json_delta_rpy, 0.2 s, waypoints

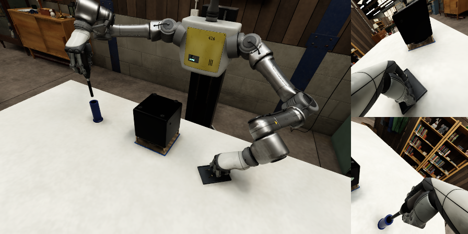R 634 -345 272, -1 0 -100, 98 18 -1, 27, tips 15 27 134, 26 70 136, 7 71 135, -12 47 60. L 643 294 7, -13 -6 -99, -39 92 0, 0, tips 19 -45 122, 20 -57 123, 7 -48 70, -11 -46 62. Base. Camera 1117 276 599, -73 -30 -62, -43 90 7

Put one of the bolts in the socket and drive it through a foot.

{"right": {"position": {"x": -0.3, "y": 0.1, "z": 1.2}, "rotation": {"roll": 0.2, "pitch": 0.0, "yaw": 0.2}, "grip": 0.12, "thumb": {"thumb_x": 1.0, "thumb_y": 29.1, "thumb_z": -10.1}, "index": {"index_x": -2.1, "index_y": -14.7, "index_z": -4.3}, "middle": {"middle_x": -1.1, "middle_y": -14.5, "middle_z": -6.1}, "ring": {"ring_x": 0.0, "ring_y": 0.1, "ring_z": 0.0}}, "left": {"position": {"x": 0.0, "y": 0.0, "z": 20.0}, "rotation": {"roll": 0.1, "pitch": -0.2, "yaw": -0.5}, "thumb": {"thumb_x": -0.1, "thumb_y": -4.6, "thumb_z": -1.9}, "index": {"index_x": 0.4, "index_y": 2.8, "index_z": -1.1}, "middle": {"middle_x": 0.0, "middle_y": 0.0, "middle_z": -0.1}, "ring": {"ring_x": 0.0, "ring_y": 0.8, "ring_z": 1.6}}}
